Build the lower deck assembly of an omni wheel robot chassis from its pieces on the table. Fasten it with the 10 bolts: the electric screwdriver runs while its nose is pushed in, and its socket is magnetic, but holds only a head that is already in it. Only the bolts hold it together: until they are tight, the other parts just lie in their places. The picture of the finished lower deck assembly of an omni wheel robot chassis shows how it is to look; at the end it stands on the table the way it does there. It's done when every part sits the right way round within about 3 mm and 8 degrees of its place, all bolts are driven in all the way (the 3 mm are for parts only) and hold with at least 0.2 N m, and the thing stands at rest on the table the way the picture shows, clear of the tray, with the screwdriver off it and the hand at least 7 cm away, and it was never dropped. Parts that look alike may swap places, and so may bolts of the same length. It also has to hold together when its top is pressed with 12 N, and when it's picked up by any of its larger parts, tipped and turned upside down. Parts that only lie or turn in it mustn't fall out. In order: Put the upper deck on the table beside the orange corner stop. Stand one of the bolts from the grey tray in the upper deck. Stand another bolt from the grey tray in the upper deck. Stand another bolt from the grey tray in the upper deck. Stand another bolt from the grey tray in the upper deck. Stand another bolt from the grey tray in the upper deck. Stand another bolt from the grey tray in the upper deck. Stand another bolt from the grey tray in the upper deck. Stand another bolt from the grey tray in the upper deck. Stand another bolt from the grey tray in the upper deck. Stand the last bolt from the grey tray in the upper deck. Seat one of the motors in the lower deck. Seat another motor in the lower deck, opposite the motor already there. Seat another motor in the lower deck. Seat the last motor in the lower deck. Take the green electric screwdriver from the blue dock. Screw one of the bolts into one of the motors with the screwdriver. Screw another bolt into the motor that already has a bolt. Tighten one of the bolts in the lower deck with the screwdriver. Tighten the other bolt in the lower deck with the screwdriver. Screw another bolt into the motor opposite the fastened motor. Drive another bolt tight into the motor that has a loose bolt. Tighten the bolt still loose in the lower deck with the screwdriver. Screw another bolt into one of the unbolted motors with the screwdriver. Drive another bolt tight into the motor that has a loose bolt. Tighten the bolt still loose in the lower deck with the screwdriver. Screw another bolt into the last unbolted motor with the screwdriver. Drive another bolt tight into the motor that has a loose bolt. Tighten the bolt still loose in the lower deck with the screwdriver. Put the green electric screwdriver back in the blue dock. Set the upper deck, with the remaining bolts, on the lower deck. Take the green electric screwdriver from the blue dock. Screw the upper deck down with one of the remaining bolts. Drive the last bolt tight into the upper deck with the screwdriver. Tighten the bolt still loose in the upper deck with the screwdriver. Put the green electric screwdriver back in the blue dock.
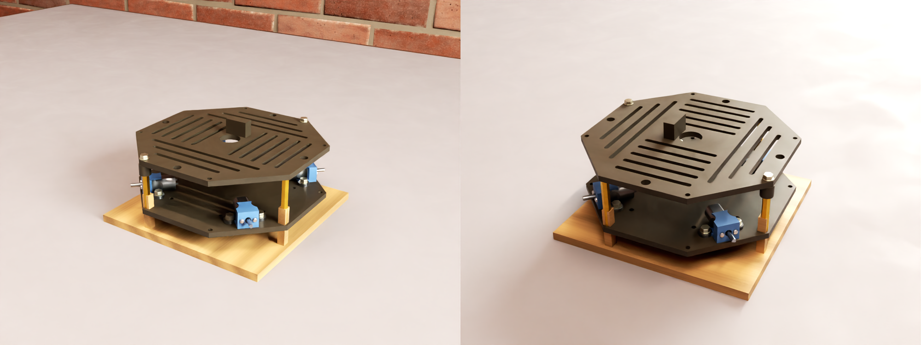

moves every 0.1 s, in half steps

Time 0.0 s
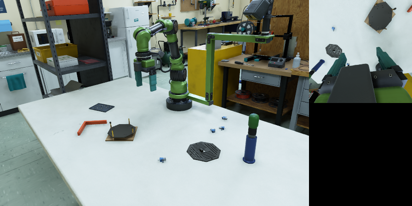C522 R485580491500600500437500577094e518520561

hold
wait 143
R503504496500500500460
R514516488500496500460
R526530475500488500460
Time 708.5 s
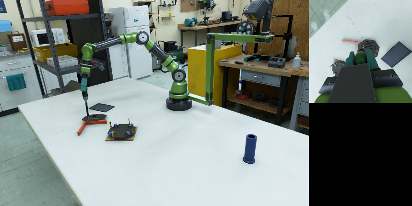C522 R391597549476594477469515594037e478534585

R520494485502496500500
R536490471504492501500
R555486455506488499500
R566484447508486497500
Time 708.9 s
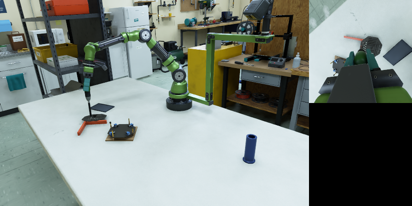C522 R398595543477595478465513593037e483530583

R573484440510484497500
R574486436510482499500
R574484434510480499500
R574484436510480497500
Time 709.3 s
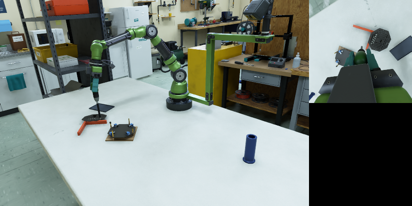C522 R413592530481597483453506588037e491526578

R572484435508482497500
R570488435508482499500
R563492442508484499500
R551500453506488497500
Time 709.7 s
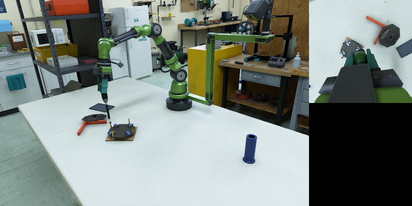C522 R428590516484598488442501581037e496524573

R532512470
R518520486500498500500
R506514497
R502502498
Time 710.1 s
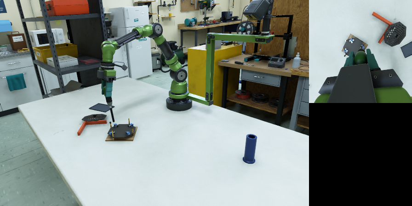C522 R433593512485598488439500579037e497524572

hold
hold
hold
hold
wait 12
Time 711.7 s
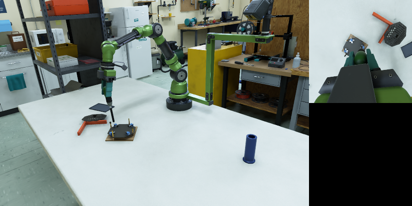C522 R433593512485598488439500579037e497524572

hold
hold
hold
hold
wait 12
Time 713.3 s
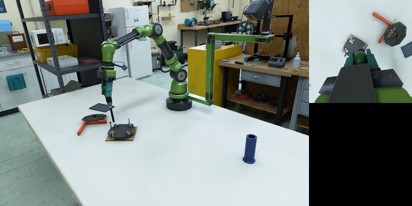C522 R433593512485598488439500579037e497524572

hold
hold
hold
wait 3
R500502500
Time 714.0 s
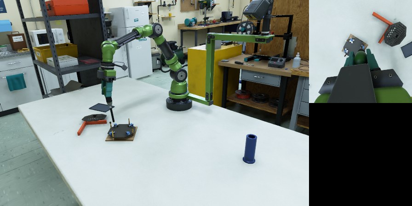C522 R433593512485598488439500579037e497524572

R497512494
R493522489
R493522489
R495512493
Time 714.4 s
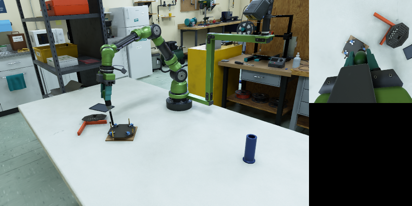C522 R432597510485598488439500579037e495525570

R498502498
hold
hold
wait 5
R500502500
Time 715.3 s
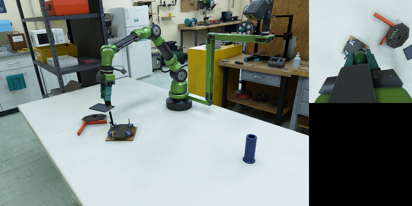C522 R432597510485598488439500579037e494525570

R500508500
R500510500
hold
hold
hold
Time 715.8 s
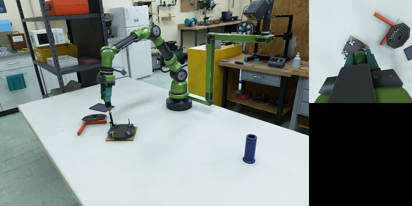C522 R432599510485598488439500579037e494525570

hold
hold
hold
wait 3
R500498500
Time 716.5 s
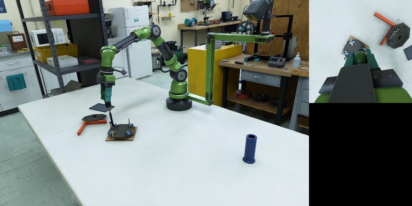C522 R432599510485598488439500579037e494525570

R500494500
R500490500
hold
hold
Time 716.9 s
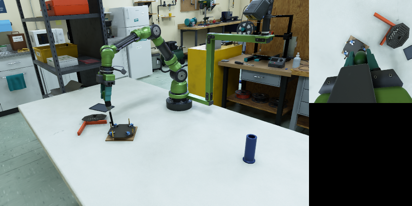C522 R432598510485598488439500579037e494525570

hold
hold
hold
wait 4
R501498504
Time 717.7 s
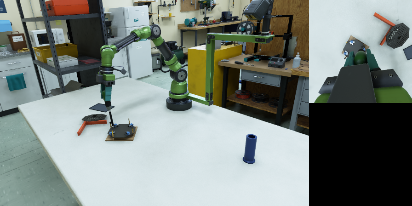C522 R432598510485598488439500579037e494525570

R505498511
R506500513
R505500511
hold
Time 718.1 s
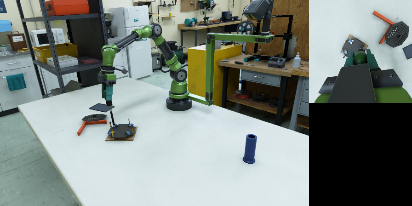C522 R433598512485598488439500579037e496524571

hold
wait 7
R500502500
R500504500
R500504500
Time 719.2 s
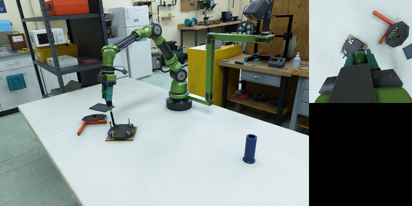C522 R433599512485598488439500579037e496524571

hold
hold
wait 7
R500504500
R500508500
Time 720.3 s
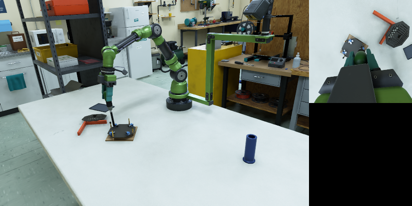C522 R432600512485598488439500579037e495524571

hold
R500502500
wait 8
R500506500
R502510500
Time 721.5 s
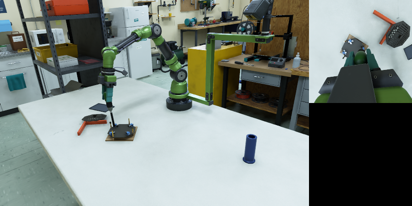C522 R433600512485598488439500579037e495524571

R502510500
R500508500
R500508500
hold
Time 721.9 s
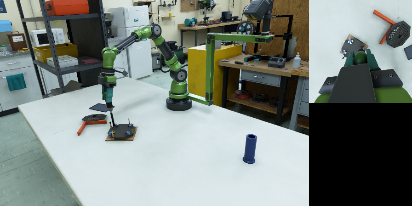C522 R433601512485598488439500579037e495524571

hold
hold
hold
hold
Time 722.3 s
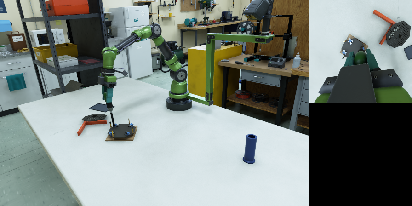C522 R433601512485598488439500579037e495524571

hold
hold
hold
hold
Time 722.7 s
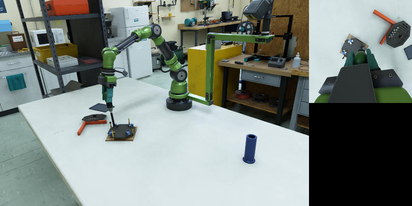C522 R433601512485598488439500579037e495525571

hold
hold
hold
hold
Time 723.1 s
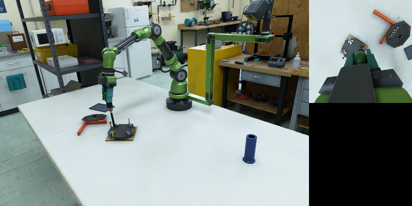C522 R433601512485598488439500579037e495525571

hold
hold
hold
hold
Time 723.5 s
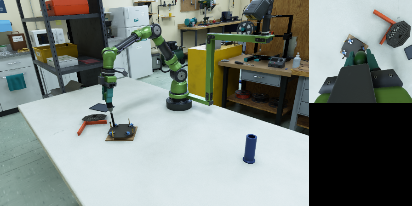C522 R433601512485598488439500579037e495525571

hold
hold
hold
hold
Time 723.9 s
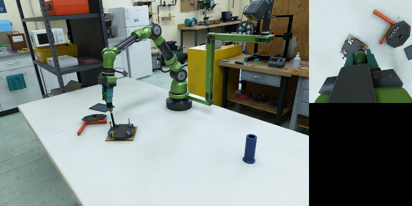C522 R433601512485598488439500579037e495525571

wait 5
R500504500
R500502500
R500500500
R500500500
hold
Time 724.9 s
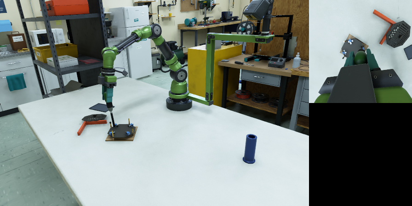C522 R433600512485598488439500579037e495524571

hold
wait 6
R502500502
R511500510493500507500
R524500517488500516500
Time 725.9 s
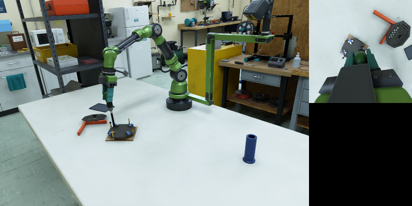C522 R433600512484598487439500579037e497523573

R529500522485500520500
R527500522486500516500
R516500514493500509500
R504500503500500500500
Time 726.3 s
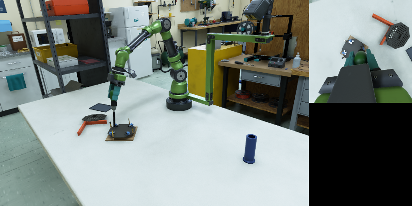C522 R439600517470592476439501580037e509518578

R486500488512498488500
R475500476519500478500
R482502471520500485500
R496504471520500499500
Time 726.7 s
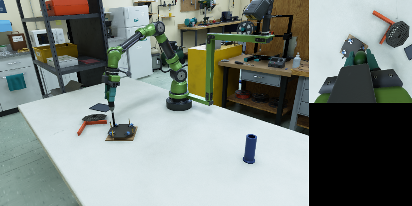C522 R435600513480597487439498579037e499522573

R505504466523500505500
R506506460527500506500
R506508456529500506500
R506510456529498508500
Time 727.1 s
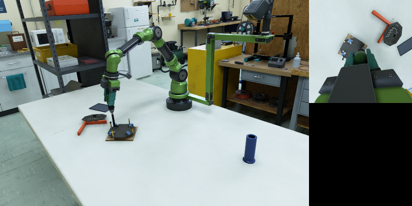C522 R436601505477597508440479577037e495528560

R506512456529498508500
R506512460527498508500
R504506472517500506500
R502498488
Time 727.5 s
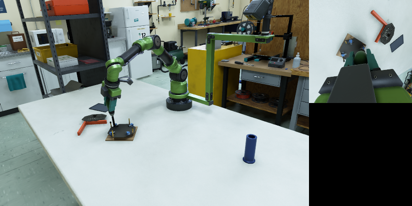C522 R438604497473592527441462571037e494537546

R500488502496500499500
R499482510490500497500
R499486510492500499500
hold
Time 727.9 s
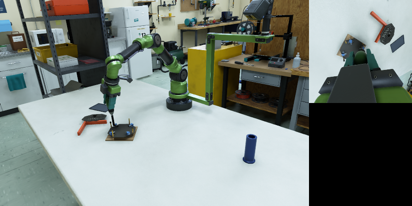C522 R437601498473594523440465572037e494534549

hold
hold
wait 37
R500494500
R497474506498502500500
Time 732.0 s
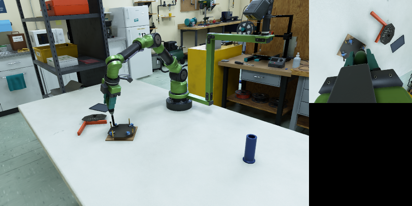C522 R437601498473594523440465572037e494534550

R492452513494504501500
R480440529486506502500
R466438544482510501500
R451454558480512499500
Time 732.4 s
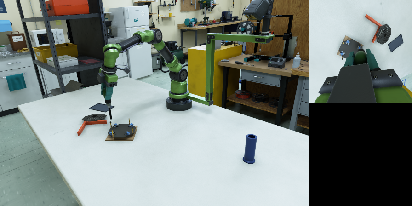C522 R433590504473595515444472578037e496529557

R442472569480512499500
R437484574478514501500
R435490574478514501500
R435494576480512499500
